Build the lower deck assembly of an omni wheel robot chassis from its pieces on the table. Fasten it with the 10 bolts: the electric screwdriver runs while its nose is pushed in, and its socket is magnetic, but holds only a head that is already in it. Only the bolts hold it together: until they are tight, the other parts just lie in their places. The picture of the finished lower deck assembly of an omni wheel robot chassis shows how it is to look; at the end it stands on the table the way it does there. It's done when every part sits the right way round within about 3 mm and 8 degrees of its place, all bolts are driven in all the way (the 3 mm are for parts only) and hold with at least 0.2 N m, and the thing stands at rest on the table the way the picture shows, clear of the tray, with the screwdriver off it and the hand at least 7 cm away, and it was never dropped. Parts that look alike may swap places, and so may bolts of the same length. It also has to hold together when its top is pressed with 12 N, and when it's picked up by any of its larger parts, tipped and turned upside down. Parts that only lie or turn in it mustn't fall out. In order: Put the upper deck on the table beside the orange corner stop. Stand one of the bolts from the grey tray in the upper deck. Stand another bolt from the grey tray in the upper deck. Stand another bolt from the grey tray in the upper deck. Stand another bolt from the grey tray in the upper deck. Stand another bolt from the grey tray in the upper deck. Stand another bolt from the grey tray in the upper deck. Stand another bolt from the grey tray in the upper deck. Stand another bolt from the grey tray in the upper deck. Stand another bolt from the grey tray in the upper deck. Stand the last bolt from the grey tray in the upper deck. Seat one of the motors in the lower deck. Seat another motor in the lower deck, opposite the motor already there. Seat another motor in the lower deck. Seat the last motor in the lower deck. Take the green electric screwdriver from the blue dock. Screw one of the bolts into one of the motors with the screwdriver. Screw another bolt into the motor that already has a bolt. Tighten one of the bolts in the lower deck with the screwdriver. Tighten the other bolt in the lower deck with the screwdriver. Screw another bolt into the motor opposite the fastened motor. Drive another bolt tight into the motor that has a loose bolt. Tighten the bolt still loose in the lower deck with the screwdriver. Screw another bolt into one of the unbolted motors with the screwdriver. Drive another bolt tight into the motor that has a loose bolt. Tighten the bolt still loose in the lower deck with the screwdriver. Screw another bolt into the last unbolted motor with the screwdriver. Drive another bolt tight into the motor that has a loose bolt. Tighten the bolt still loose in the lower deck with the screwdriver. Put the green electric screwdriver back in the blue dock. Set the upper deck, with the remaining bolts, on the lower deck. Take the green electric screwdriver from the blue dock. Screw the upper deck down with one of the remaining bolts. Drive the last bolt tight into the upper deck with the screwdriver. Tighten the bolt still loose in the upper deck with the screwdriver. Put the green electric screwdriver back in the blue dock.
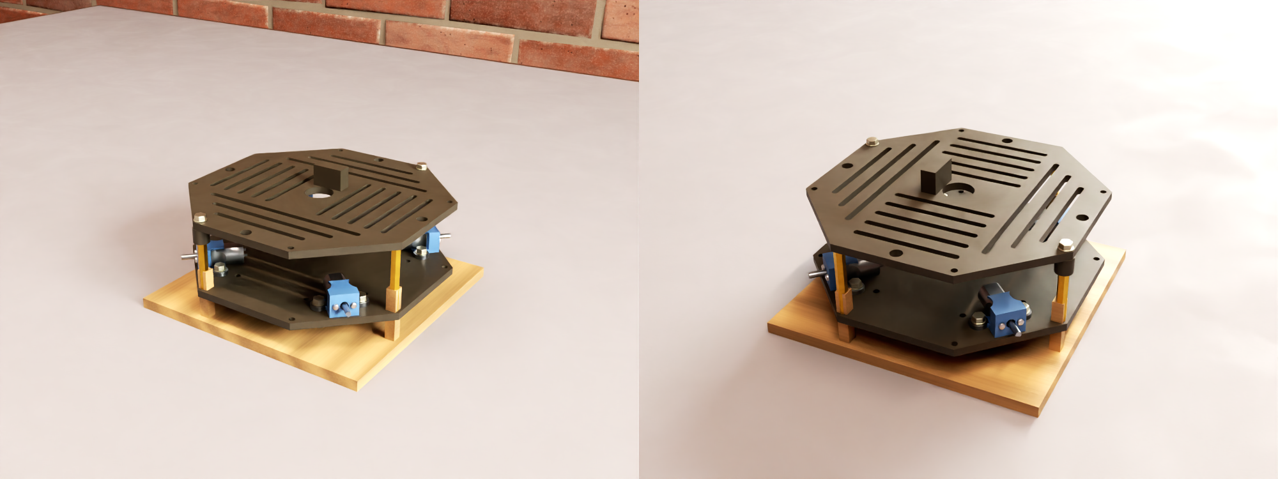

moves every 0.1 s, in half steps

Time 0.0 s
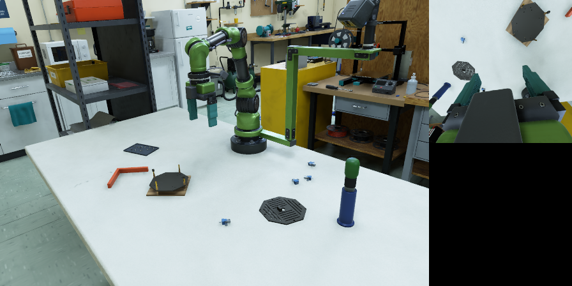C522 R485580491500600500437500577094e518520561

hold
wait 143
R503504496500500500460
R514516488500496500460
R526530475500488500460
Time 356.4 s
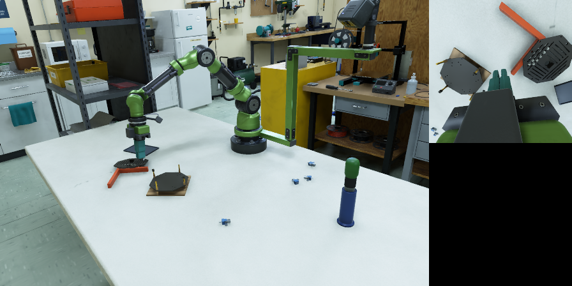C522 R418625528496599487431507572006e486534559

R441500546494558497500
R439500546494558497500
R439504546493560495500
R441510546493560495500
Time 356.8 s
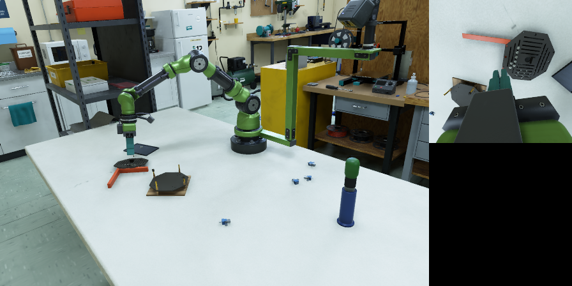C522 R403625539493599485475513596006e480539561

R450524537494550497500
R464538527496538497500
R480542515496524497500
R493540505498510500500
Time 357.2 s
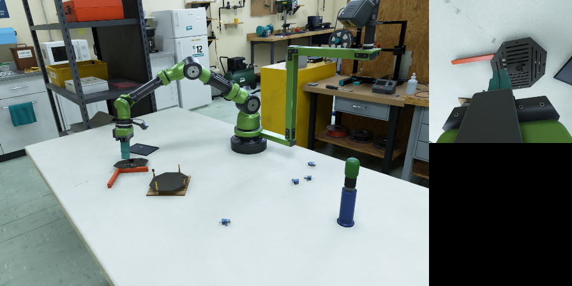C522 R397633544491598483500517599006e473546562

R498526500
hold
hold
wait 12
R500502500
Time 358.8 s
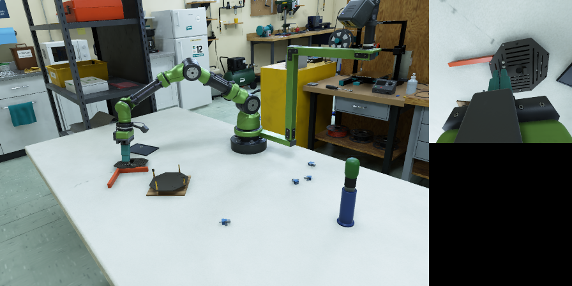C522 R397635544491598484500516599006e473547561

R500510498
R501518496
R501514496
R498506498
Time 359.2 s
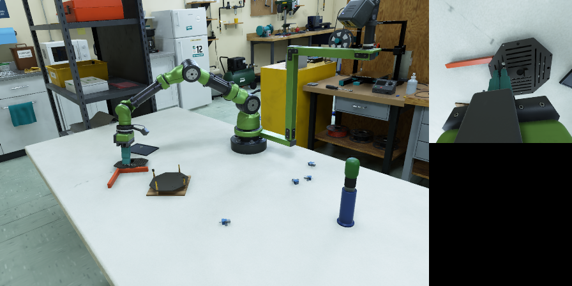C522 R397638544491598484500516599006e472548561

hold
hold
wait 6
R500504500
R500508498
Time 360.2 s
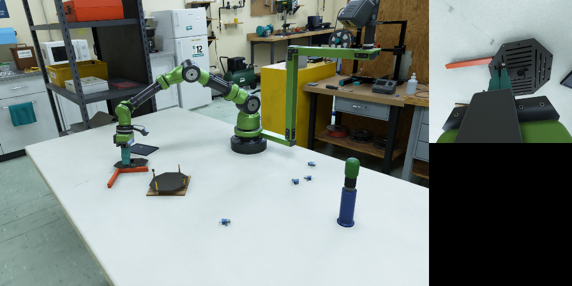C522 R397639544491598484500516599006e472548561

hold
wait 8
R500502500500500500515
R500502500500500500509
hold
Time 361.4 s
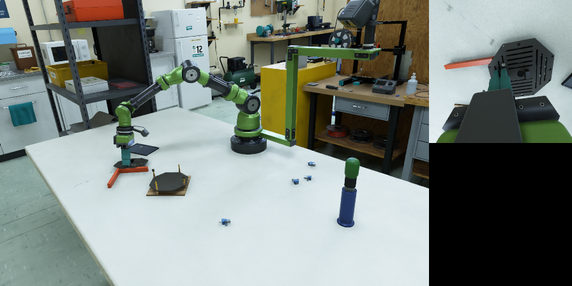C522 R397639543491598484500516599007e471549561

hold
hold
hold
hold
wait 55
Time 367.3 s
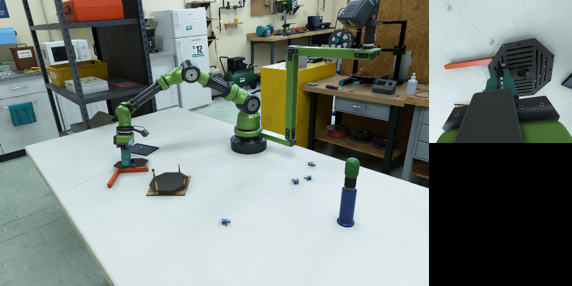C522 R397639543491598484500516599015e471549561

R499496504500498500500
R500484514502492500500
R500476532504484501497
R499484563508472501507
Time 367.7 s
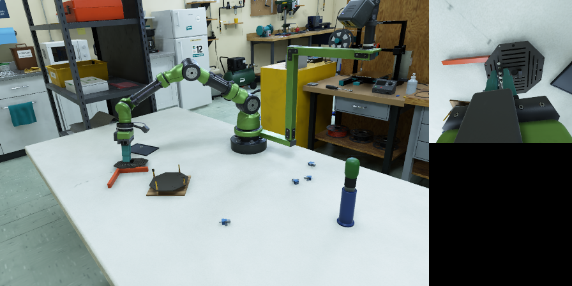C522 R397636548492599485491514599015e472547562

R498496587510460501500
R499502597512454500500
R498502599512452500500
R496502600512452500500
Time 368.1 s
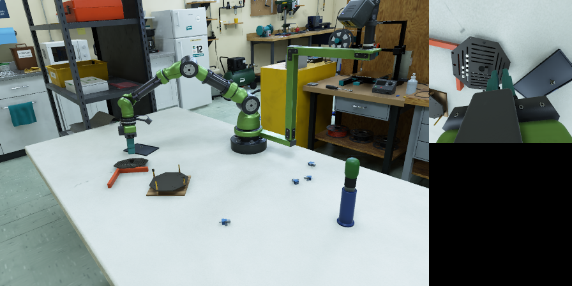C522 R397636569495600491458506591012e470546572

R496502600510452499500
R496504598510454497500
R495506594510456497500
R497510582508460497500
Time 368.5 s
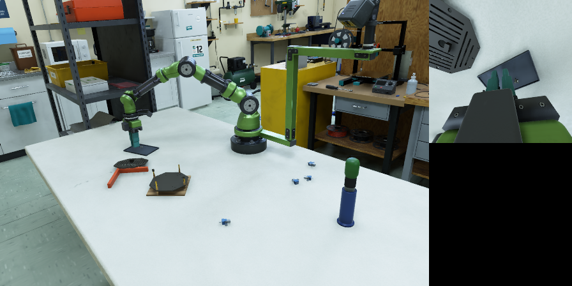C522 R396637588498600497433501574012e467547582

R496512568506468497500
R496520542504482499500
R497526518
R501518504
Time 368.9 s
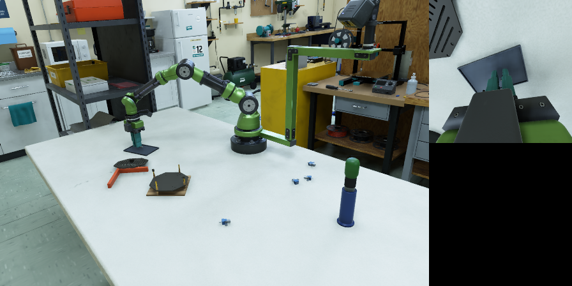C522 R396642598500600500423500563012e465550586

R502506502
hold
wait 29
R500504500
R500514500
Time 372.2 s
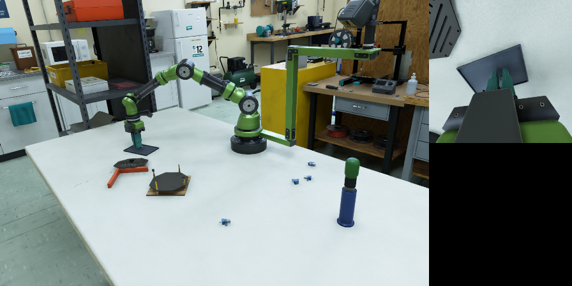C522 R396642598500600500423500563012e465550586

R502520500502500500500
R502514500
hold
hold
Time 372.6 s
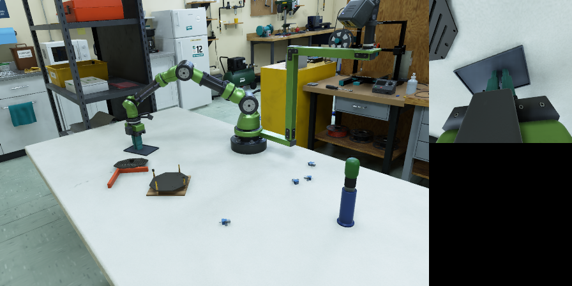C522 R396645598500600501423499564012e464551586

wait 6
R500502500500500500496
hold
R500500500500500498496
hold
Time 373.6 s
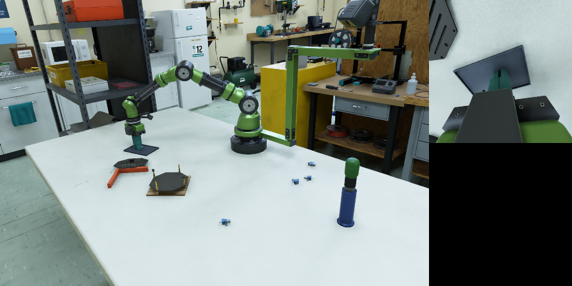C522 R396645598501600501423500563005e464552586

R500500500500500500497
hold
hold
hold
